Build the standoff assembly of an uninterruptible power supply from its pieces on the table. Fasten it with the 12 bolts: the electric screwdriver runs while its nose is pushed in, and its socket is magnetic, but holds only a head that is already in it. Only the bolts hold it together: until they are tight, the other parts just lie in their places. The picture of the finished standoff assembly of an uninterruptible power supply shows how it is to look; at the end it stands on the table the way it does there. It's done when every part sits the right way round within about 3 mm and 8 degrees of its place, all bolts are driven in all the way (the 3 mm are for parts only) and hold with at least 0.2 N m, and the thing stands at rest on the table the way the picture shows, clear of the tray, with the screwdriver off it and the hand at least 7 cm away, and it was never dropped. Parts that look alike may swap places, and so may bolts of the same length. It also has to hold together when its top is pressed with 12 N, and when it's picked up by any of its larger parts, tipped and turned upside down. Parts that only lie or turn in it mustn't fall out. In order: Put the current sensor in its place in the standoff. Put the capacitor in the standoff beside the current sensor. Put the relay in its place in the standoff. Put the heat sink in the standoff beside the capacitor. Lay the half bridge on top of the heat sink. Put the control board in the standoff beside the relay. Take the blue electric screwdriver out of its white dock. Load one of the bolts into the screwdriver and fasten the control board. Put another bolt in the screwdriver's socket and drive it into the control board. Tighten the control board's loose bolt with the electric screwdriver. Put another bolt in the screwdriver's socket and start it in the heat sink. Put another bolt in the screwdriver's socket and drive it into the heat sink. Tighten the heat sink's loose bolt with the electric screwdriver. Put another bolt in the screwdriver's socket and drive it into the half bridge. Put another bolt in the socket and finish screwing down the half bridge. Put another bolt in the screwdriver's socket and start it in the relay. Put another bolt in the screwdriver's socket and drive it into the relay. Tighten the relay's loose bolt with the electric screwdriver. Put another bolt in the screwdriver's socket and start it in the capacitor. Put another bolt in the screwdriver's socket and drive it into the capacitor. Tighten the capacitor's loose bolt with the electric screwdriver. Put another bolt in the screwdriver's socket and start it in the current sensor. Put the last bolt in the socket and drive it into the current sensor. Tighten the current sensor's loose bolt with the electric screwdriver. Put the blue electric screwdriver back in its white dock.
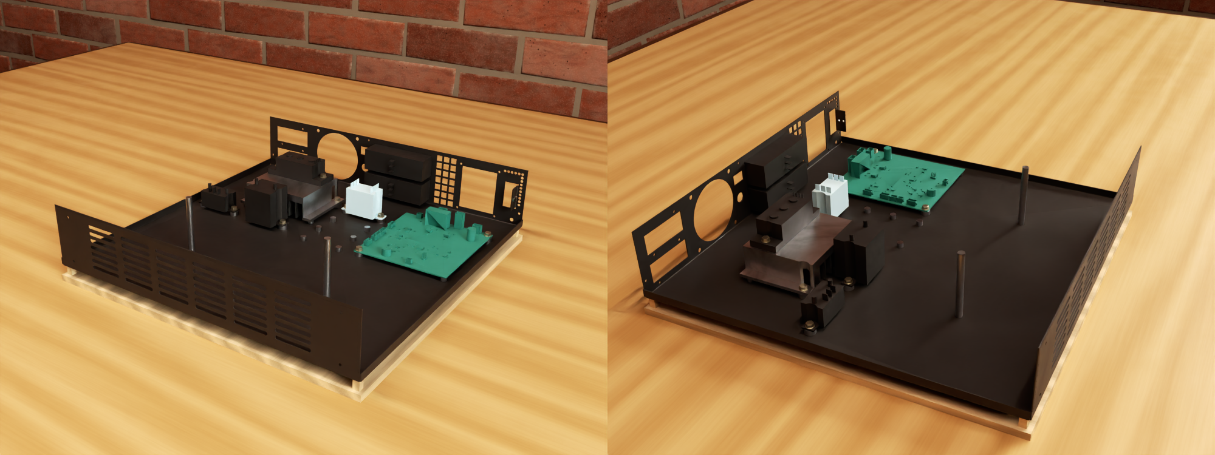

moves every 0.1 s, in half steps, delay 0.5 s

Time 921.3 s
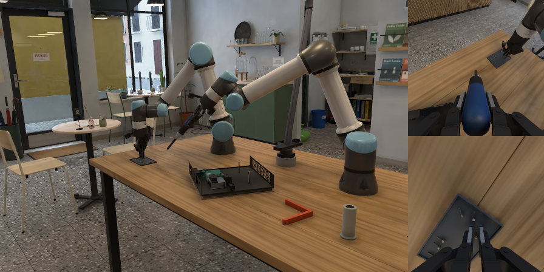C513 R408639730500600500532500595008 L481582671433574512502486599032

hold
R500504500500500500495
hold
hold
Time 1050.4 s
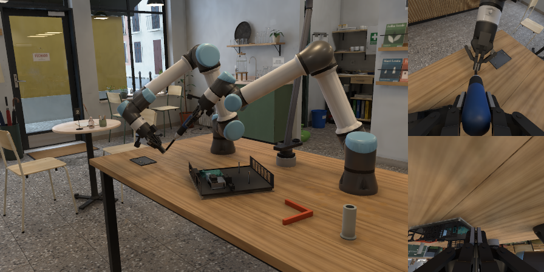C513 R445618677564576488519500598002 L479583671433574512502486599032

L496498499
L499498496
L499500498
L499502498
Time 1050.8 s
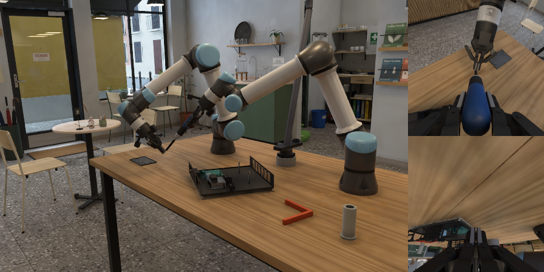C513 R445618677564576488519500598002 L479583671433573512502486599032

L498502501
hold
hold
hold
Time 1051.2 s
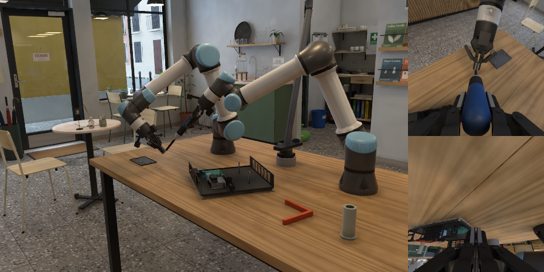C513 R445618677564576488519500598002 L479583671434574512502486599032

hold
hold
hold
hold
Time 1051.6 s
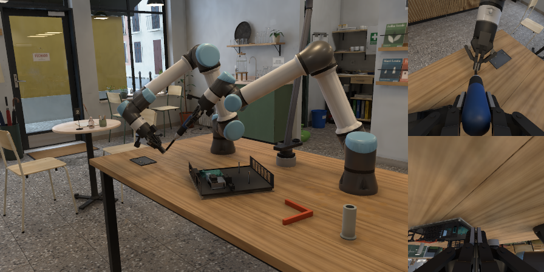C513 R445618677564576488519500598002 L479583671434574512502486599032

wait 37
L496504501
L494506502
R502498499 L494506502
L494506500
L494508500
hold
hold
L496504501
L498502501
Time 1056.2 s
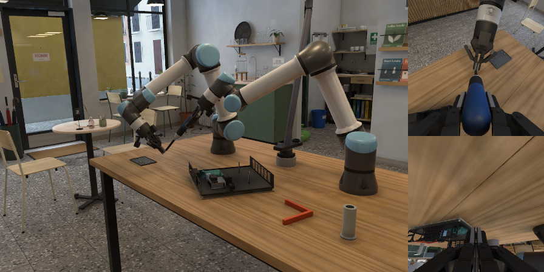C513 R445618677564576488519500598002 L478584671434574512502486599032

L502500499
hold
hold
hold
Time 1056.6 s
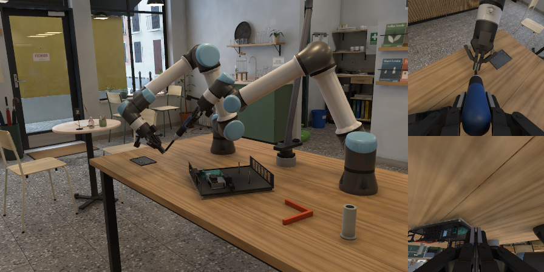C513 R445618677564576488519500598002 L478584671433574512502486599032

hold
hold
hold
hold
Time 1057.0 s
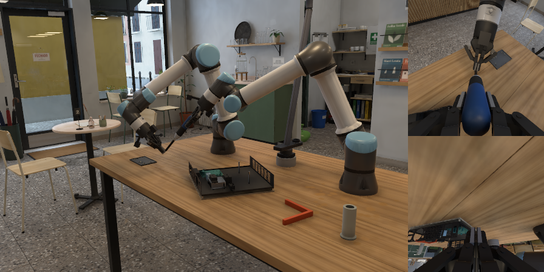C513 R445618677564576488519500598001 L478584671433574512502486599032

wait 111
L500500500
R502500499499500498514
R502500499500500500506
R500500500
hold
hold
hold
hold
R498496501 L504494499
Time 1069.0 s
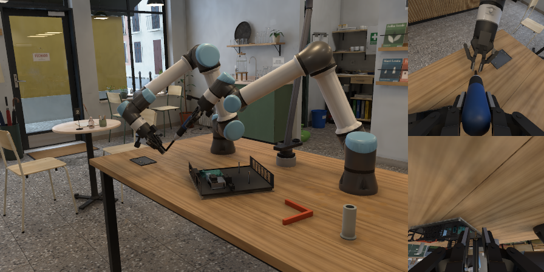C513 R445618677564576488519500598020 L478584671434574512502486599032

R492494503 L506490498
R484492508498496505500 L511484494500500500500
R476492517495492510500 L516482486499500496500
R463492528493484517500 L524476471498500494500
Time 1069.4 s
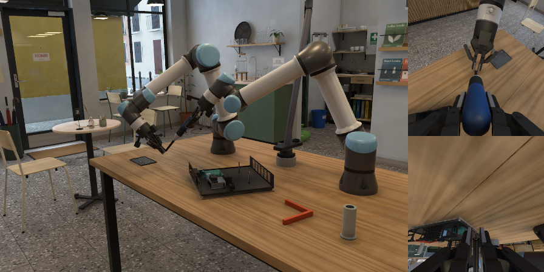C513 R445618677564576488519500598012 L478584671433574512502486599032

R453500540490474527500 L528474454499500490500
R443510554488464538500 L533472436498500484500
R437518562490458544500 L534476422495500479500
R436520565492452545500 L535482413494500477500
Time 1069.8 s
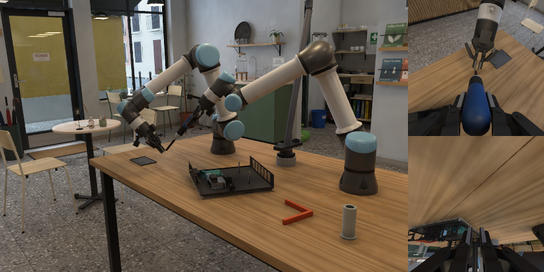C513 R443617678563577488517501598012 L480583671434574512502486599032

R435522569495448546500 L535488407496500476500
R435522569499446547500 L535492405495498474500
R434522572505446545500 L535494405493498475500
R435522569509446544500 L535496405493500475500
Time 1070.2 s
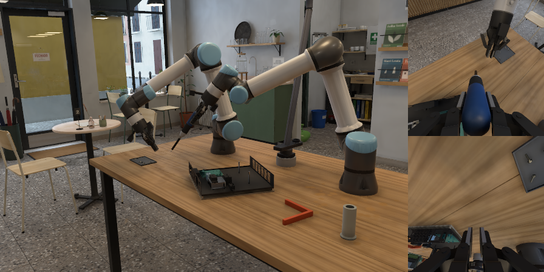C513 R433617687549587492497510599012 L486578661440579511501487599032

R435522567513446542500 L535498405495500474500
R435522569519446542500 L536498403495500474500
R439522568520448540500 L536500403493500475500
R448526558520456533500 L534502410493500475500
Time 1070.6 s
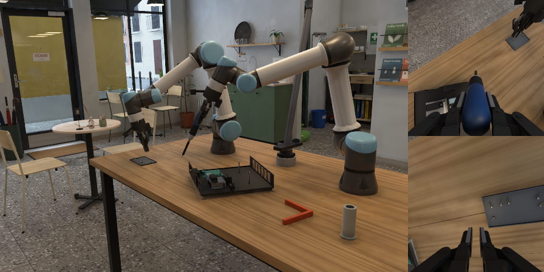C513 R418622702519598501457508590012 L493575641456589508499490600032

R459530546520466527500 L530506417494500477500
R471530531515476520500 L526514434495500480500
R481526519511486513500 L518520449497500486500
R493520509 L511522471497500492500
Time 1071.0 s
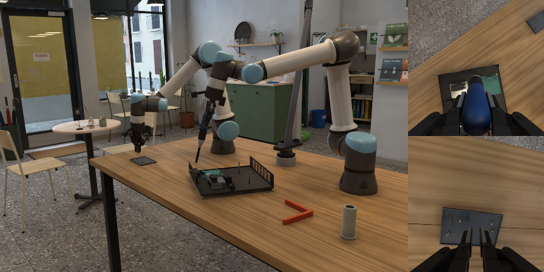C513 R404627717487599510426483565012 L501575620473596505498494600032

R499514503 L505522485498500494500
L501514496
L499510498
R500500500
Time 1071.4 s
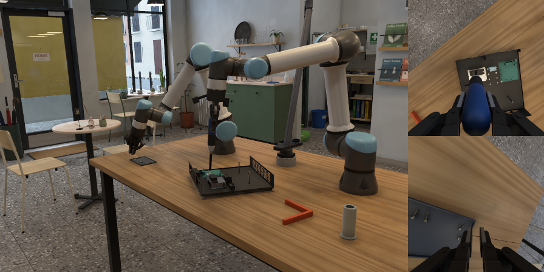C513 R394633728465592516417461540012 L508577602490599502497498600032

hold
hold
hold
hold
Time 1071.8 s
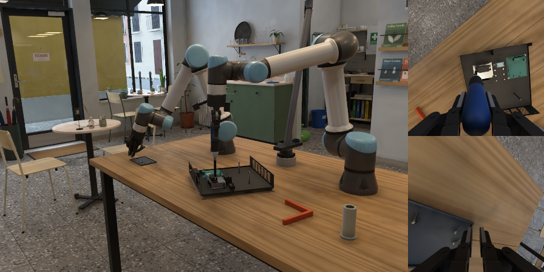C513 R393636729462591517417458537012 L510581598495600500497500600032

hold
hold
hold
hold
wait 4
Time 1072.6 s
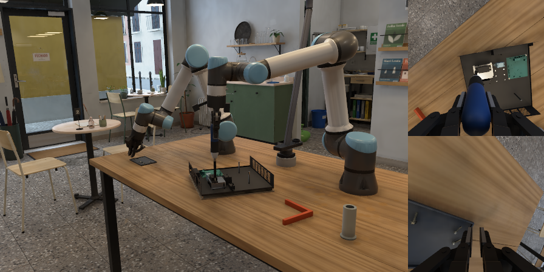C513 R393636729462591517417458537012 L510582598495600500497500600032

hold
hold
hold
hold
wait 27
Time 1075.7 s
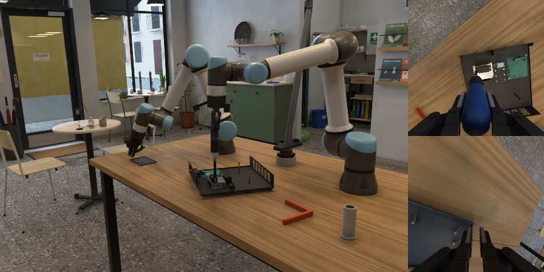C513 R393636729462591517417458537012 L510582598495600500497500600032

hold
hold
hold
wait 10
L499500503
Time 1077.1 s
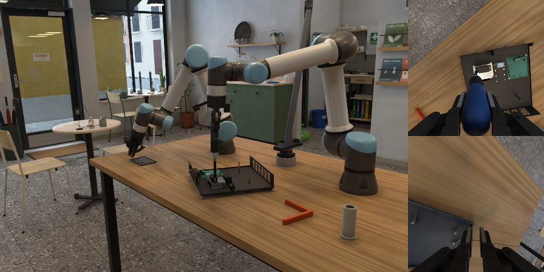C513 R393636729462591517417458537012 L510582598495600500497500600032

L498504507
L498504507
L499502503
L500502500
L500502500
L500502500
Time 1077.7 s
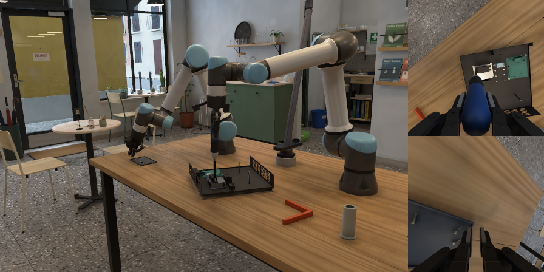C513 R393636729462591517417458537012 L509582598495600500497500600032

L500502500
L500502500
L500502500
L500504500
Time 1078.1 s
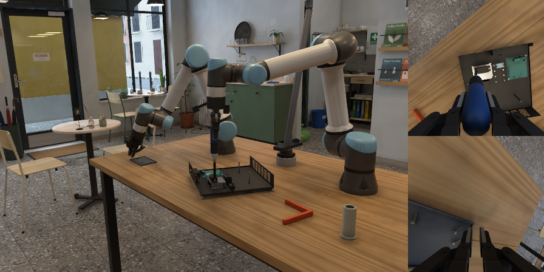C513 R393636729462591517417458537012 L509583599495600500497500600032

L500504500
L500502500
L500498500
hold
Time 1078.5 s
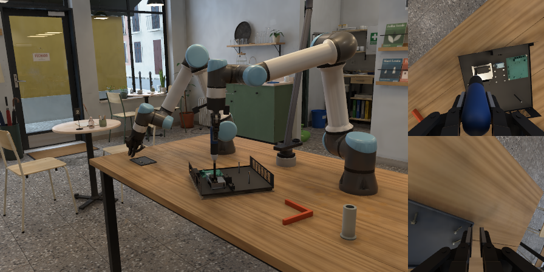C513 R393636729462591517417458537012 L509584599495600500497500600032

hold
hold
hold
hold
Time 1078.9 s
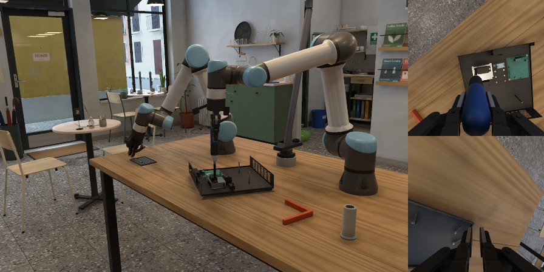C513 R393636729462591517417458537012 L509585599495600500497500600032

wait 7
L499500503
hold
L498500501
L499500496
L501500496
L503500497
L503500501
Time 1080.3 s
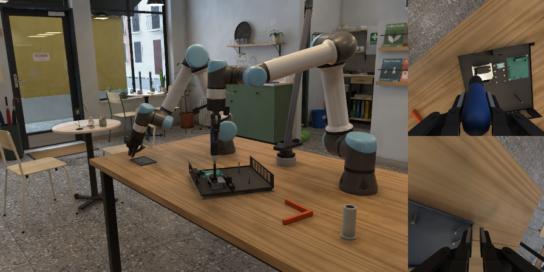C513 R393636729462591517417458537012 L509585599495600500497500600032

L499500504
L497500503
L497500499
hold
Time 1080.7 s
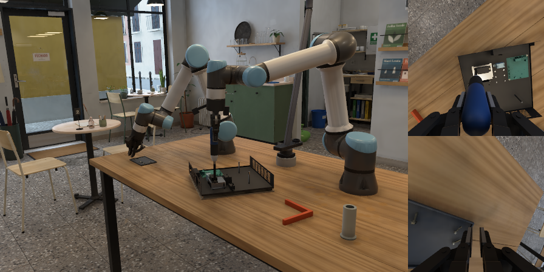C513 R393636729462591517417458537012 L509585599495600501497499600032

hold
L500502500
hold
hold
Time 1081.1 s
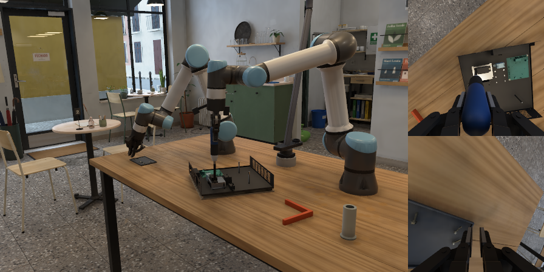C513 R393636729462591517417458537012 L509585599495600500497500600032

hold
hold
hold
hold
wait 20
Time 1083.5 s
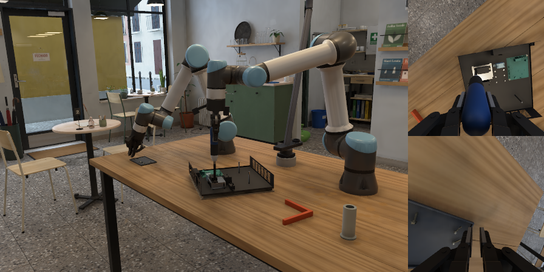C513 R393636729462591517417458537012 L509585599495600500497499600032

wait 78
L500502500
L500504500
L500508500
L500510500
hold
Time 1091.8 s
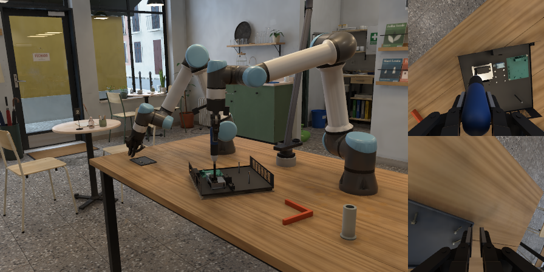C513 R393636729462591517417458537012 L509585599495600500497499600032

hold
L500506500
L500508500
hold
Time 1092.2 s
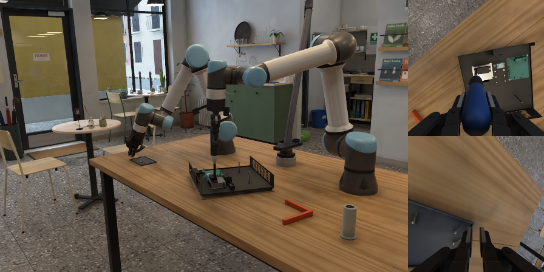C513 R393636729462591517417458537012 L509586599495600500497499600032

hold
hold
hold
hold
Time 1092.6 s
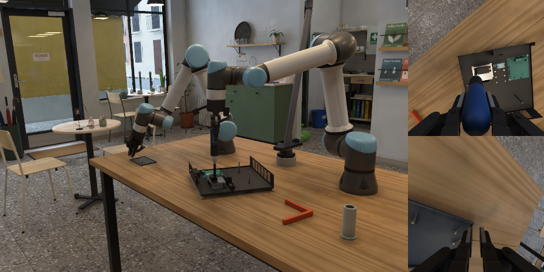C513 R393636729462591517417458537012 L509586599495600500497499600032

hold
L500508500
hold
hold
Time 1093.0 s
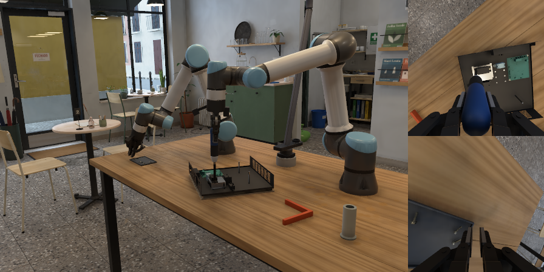C513 R393636729462591517417458537012 L509586599495600500497499600032

hold
hold
hold
hold
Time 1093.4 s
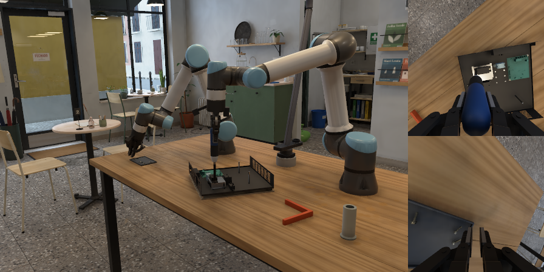C513 R393636729462591517417458537012 L509586599495600500497499600032

hold
hold
hold
hold
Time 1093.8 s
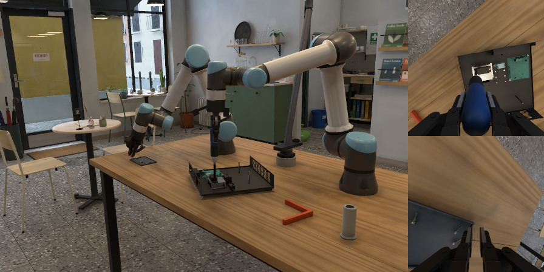C513 R393636729462591517417458537012 L509586599495600500497499600032

hold
hold
hold
hold
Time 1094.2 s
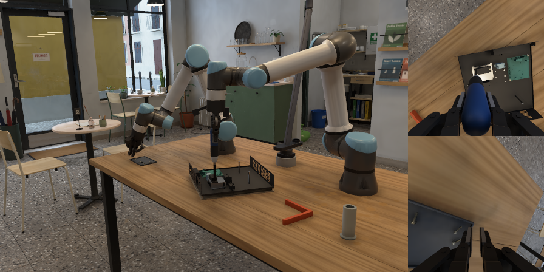C513 R393636729462591517417458537012 L509587599495600500497499600032

hold
hold
hold
hold
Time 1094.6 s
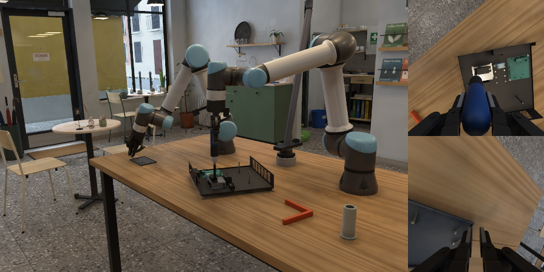C513 R393636729462591517417458537012 L509587599495600500497499600032

hold
hold
hold
hold
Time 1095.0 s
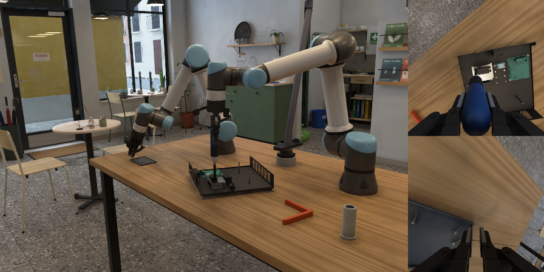C513 R393636729462591517417458537012 L509587599495600500497499600032

hold
hold
hold
hold
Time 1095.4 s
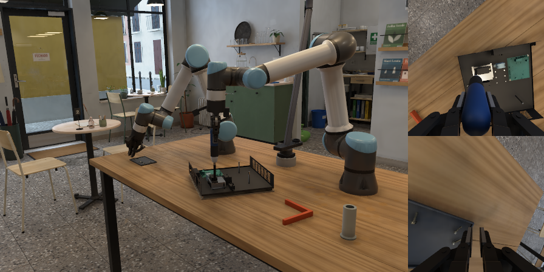C513 R393636729462591517417458537012 L509587599495600500497499600032

hold
hold
hold
hold
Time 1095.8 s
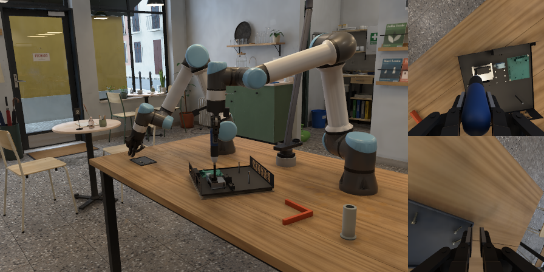C513 R393636729462591517417458537012 L509587599495600500497499600032

hold
hold
hold
hold
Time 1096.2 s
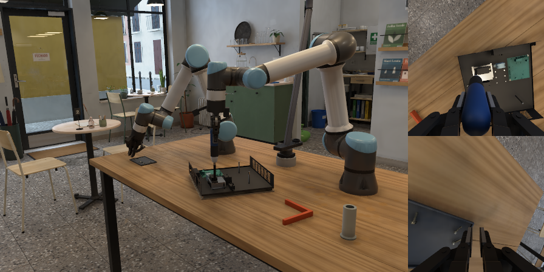C513 R393636729462591517417458537012 L509587599495600500497499600032

hold
hold
hold
hold
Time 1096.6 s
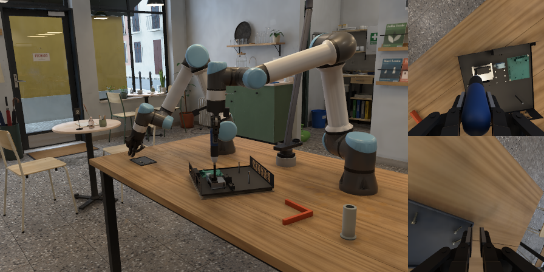C513 R393636729462591517417458537012 L509587599495600500497499600032

hold
hold
hold
hold
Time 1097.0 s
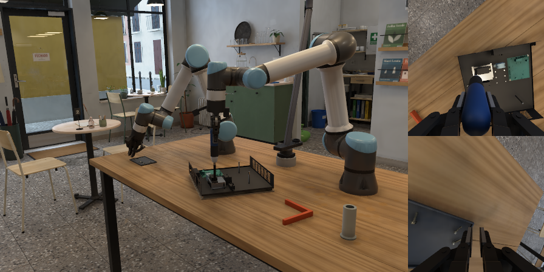C513 R393636729462591517417458537012 L509587599495600500497499600032

hold
hold
hold
hold
